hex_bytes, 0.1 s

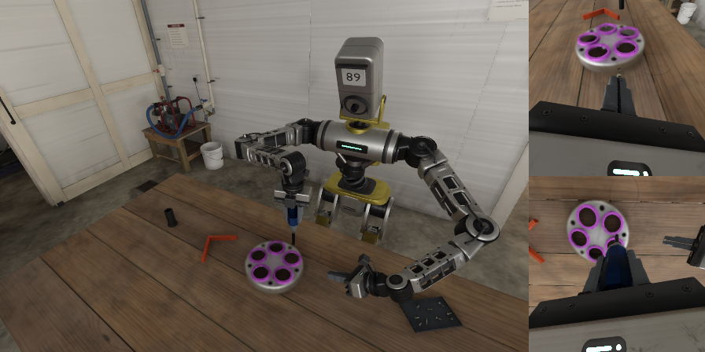R 56 592 659, 0 100 0, 94 0 -33, 33. L 173 761 555, -74 41 54, 66 26 71, 2. Base. Camera 854, -4 54 84, 100 7 0

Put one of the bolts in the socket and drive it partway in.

73F8B97FD800800800C9D82A7BD8B08258D571DFFF800800800
